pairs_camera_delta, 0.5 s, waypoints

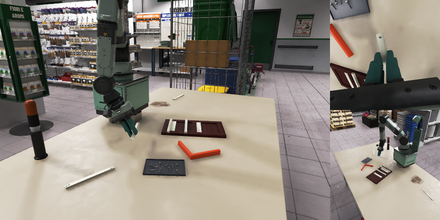R -133 91 888, 44 86 28, -90 41 16, 11. Camera 450, 0 -95 -32

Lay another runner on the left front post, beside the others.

position x=+170 y=-31 z=+75 rotation rx=+0.7 ry=-0.3 rz=+13.5 grip=-11
